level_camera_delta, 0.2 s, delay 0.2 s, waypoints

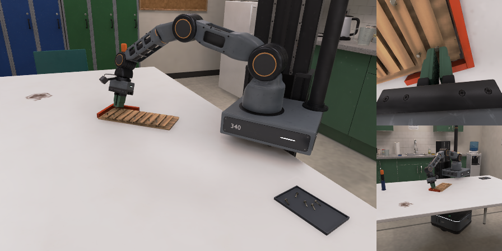R -289 435 1172, -15 94 -30, -89 0 46, 6. Base. Camera 469, 1 41 91, 100 -3 0

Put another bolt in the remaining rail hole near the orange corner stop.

R500503500500500500494 B500500500
